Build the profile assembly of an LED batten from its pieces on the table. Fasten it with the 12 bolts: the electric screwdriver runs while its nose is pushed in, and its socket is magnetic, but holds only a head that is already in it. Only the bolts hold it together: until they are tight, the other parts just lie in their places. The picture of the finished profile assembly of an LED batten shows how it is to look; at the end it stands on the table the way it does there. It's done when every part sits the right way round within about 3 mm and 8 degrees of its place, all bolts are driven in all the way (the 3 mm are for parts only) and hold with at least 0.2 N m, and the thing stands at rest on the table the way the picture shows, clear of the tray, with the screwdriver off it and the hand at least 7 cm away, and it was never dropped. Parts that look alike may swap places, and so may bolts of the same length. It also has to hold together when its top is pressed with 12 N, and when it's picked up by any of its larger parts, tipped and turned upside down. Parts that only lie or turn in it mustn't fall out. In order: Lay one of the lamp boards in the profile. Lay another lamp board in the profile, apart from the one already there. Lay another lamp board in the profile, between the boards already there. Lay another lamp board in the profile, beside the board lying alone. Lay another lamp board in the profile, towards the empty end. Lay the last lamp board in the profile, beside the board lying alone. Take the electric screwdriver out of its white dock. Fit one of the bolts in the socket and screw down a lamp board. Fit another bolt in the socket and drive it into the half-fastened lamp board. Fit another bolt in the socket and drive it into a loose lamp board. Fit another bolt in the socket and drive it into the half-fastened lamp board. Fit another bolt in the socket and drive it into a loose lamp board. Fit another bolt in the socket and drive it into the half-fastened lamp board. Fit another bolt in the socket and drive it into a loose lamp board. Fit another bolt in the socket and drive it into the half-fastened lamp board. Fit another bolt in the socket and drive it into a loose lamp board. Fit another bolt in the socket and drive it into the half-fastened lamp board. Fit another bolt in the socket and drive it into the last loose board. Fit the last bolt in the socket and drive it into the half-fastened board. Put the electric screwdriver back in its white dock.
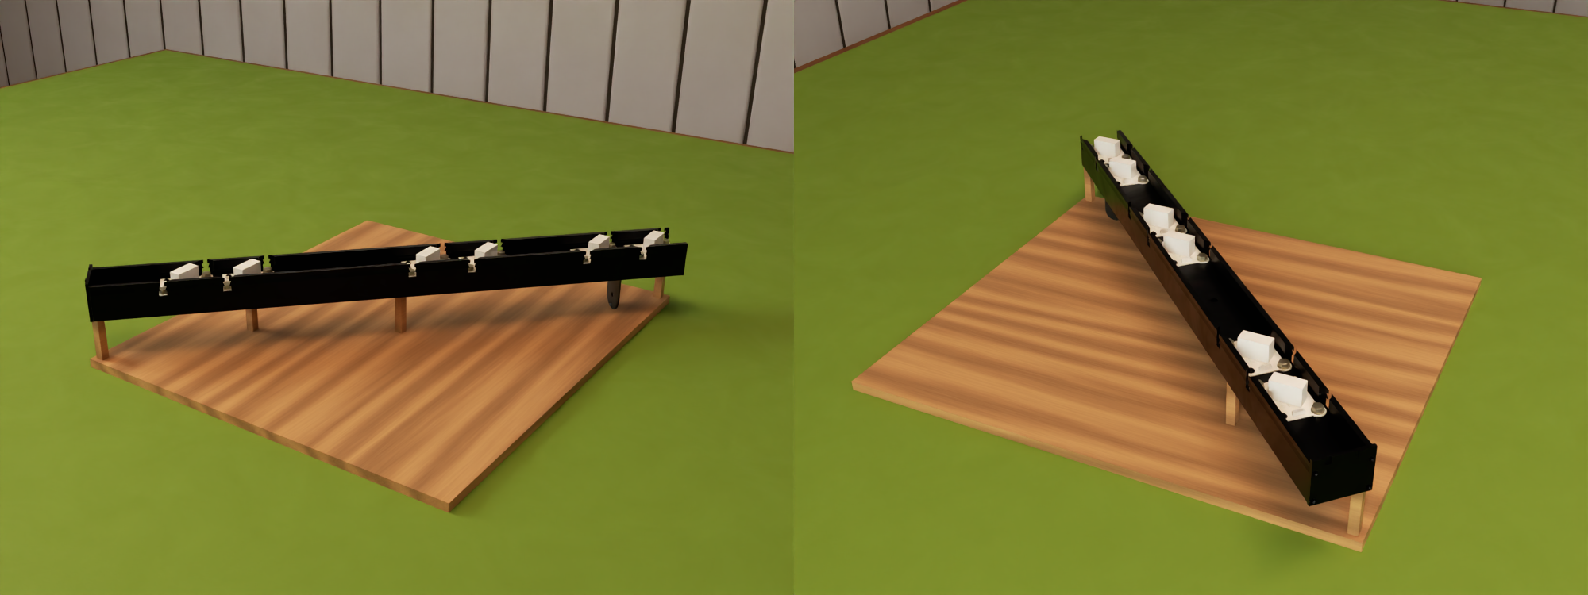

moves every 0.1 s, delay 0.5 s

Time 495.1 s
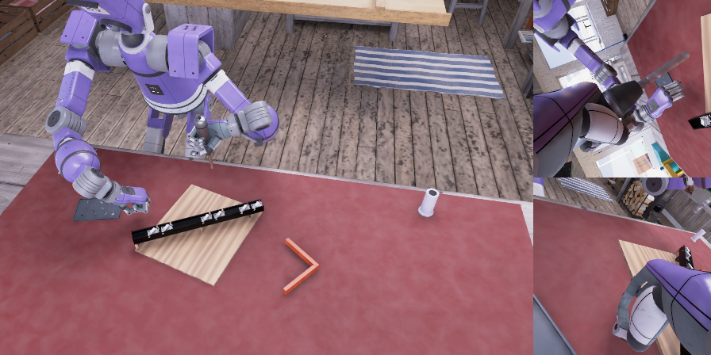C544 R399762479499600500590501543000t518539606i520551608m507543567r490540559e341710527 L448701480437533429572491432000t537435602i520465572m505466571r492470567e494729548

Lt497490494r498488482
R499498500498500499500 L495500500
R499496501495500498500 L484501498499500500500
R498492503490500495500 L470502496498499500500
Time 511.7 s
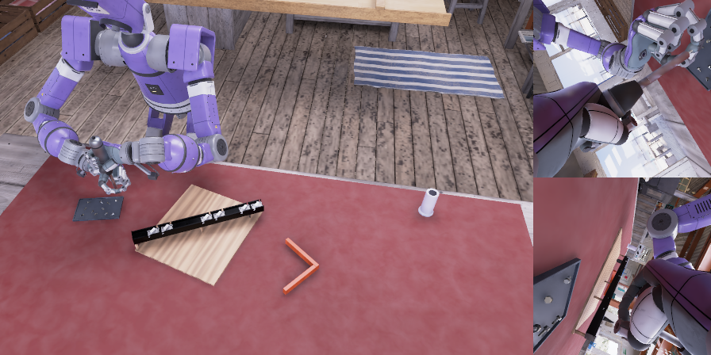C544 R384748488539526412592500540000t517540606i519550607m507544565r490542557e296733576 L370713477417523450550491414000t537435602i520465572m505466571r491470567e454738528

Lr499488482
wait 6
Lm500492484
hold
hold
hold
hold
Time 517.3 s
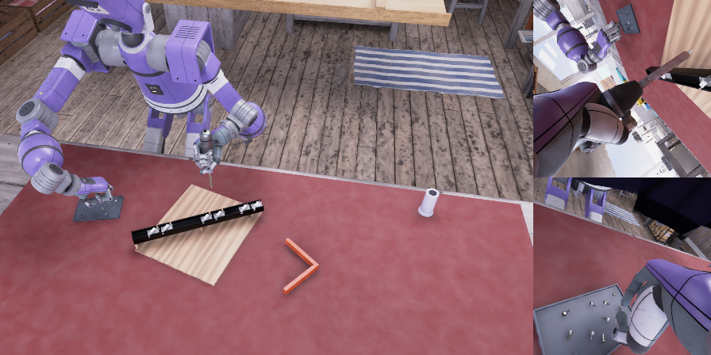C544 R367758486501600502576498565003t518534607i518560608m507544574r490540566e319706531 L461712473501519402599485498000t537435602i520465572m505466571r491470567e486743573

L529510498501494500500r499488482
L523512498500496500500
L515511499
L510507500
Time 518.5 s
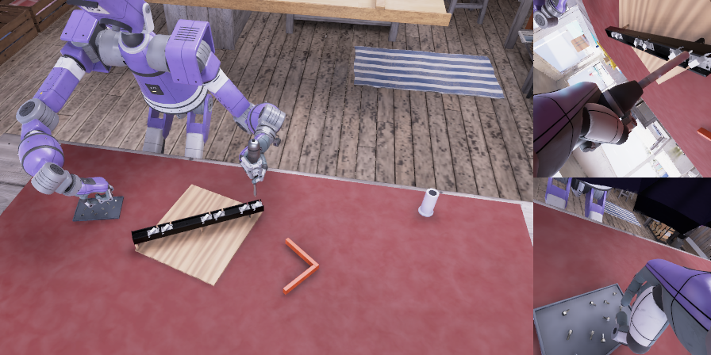C544 R368758486501600502576498565003t518534607i518560608m507544574r490540566e319706531 L498719472533518407594483531000t537435602i520465572m505466571r491470567e485744580

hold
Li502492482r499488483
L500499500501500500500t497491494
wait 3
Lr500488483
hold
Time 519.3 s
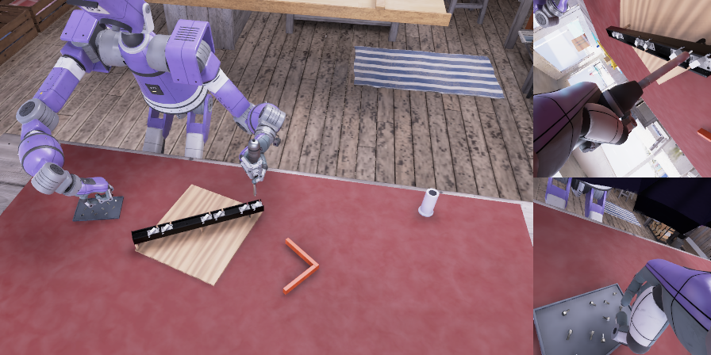C544 R368758486501600502576498565003t518534607i518560608m507544574r490540566e319706531 L498719472533518407594484531000t536435603i519465572m505466571r491470567e486744580

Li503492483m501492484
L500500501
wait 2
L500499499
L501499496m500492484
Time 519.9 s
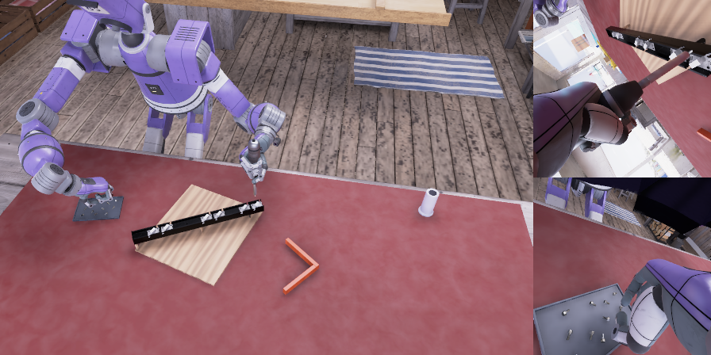C544 R368758486501600502576498565003t518534607i518560608m507544574r490540566e319706531 L498719472533518407594484530000t536435602i520465572m506466571r491470567e486744580

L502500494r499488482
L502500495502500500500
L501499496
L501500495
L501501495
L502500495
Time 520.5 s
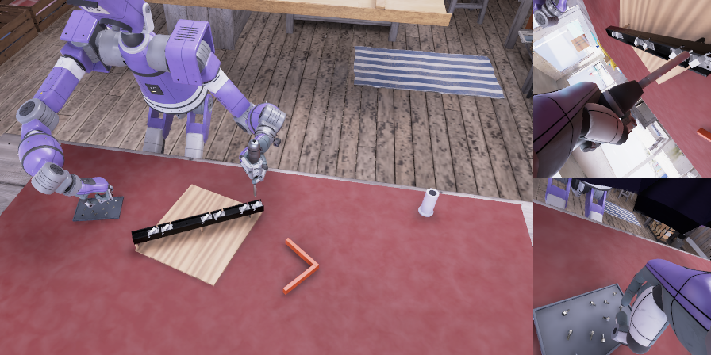C544 R368758486501600502576498565003t518534607i518560608m507544574r490540566e319706531 L498719471533518407594484531000t537435602i520465572m506466571r491470567e486744579

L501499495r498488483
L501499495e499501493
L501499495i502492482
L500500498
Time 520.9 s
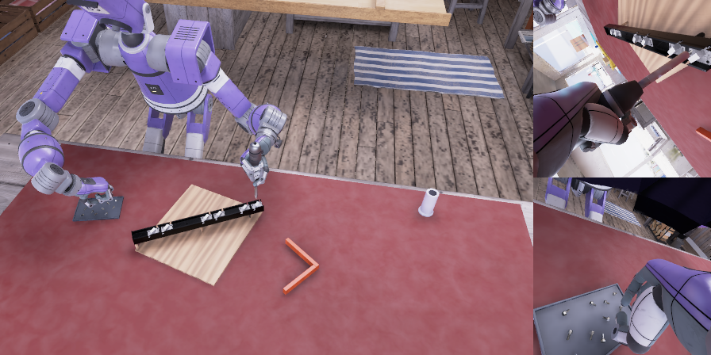C544 R368758486501600502576498565003t518534607i518560608m507544574r490540566e319706531 L499719469533519408594483530000t537435602i520465572m506466571r491470567e487743577

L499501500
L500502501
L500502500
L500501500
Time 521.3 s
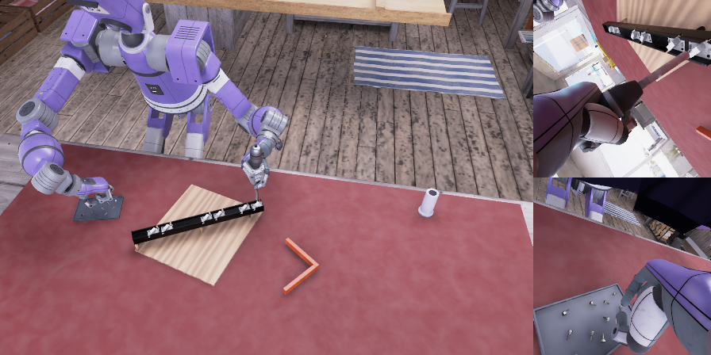C544 R368758486501600502576498565003t518534607i518560608m507544574r490540566e319706531 L499719467533519408594483530000t537435602i520465572m506466571r491470567e487743575

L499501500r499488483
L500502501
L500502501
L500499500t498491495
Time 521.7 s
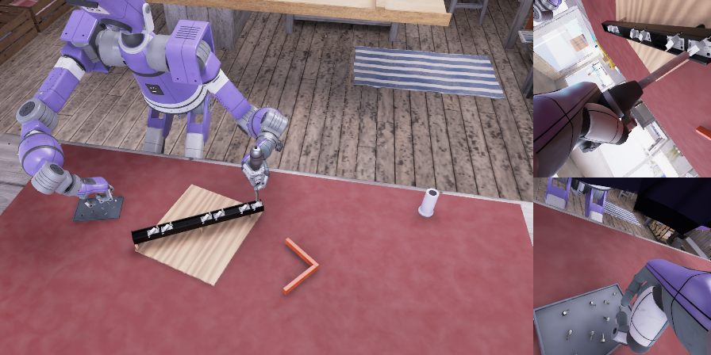C544 R368758486501600502576498565003t518534607i518560608m507544574r490540566e319706531 L499720466533519408594483530000t536435602i520465572m506466571r491470567e487743575

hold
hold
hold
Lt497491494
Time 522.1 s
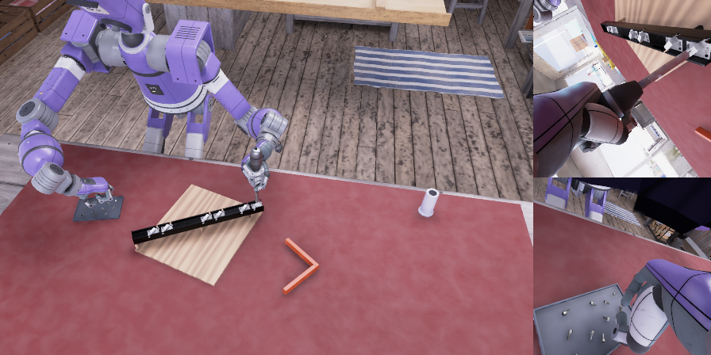C544 R368758486501600502576498565003t518534607i518560608m507544574r490540566e319706531 L499721466533519408594483530000t536435602i520465572m506466571r491470567e487743575

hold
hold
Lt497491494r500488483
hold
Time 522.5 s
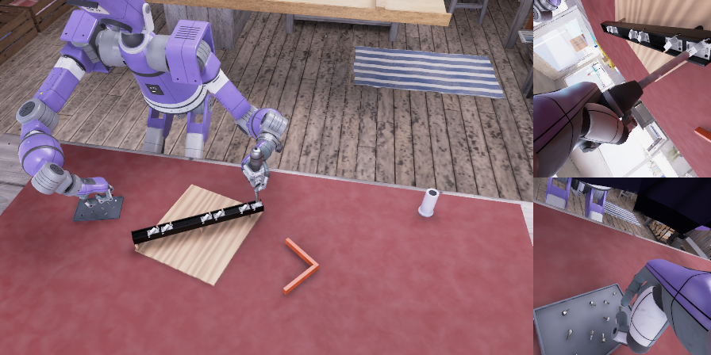C544 R368758486501600502576498565003t518534607i518560608m507544574r490540566e319706531 L499721466533519408594483530000t537435603i520465572m505466571r491470567e487743575

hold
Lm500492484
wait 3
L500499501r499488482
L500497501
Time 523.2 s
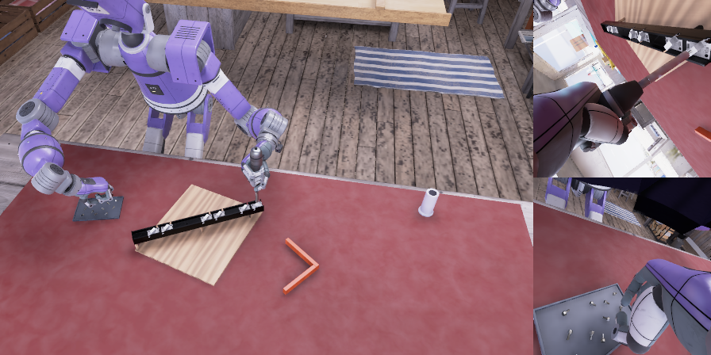C544 R368758486501600502576498565003t518534607i518560608m507544574r490540566e319706531 L499721466533519408594483530000t537435602i520465572m506466571r491470567e487743575

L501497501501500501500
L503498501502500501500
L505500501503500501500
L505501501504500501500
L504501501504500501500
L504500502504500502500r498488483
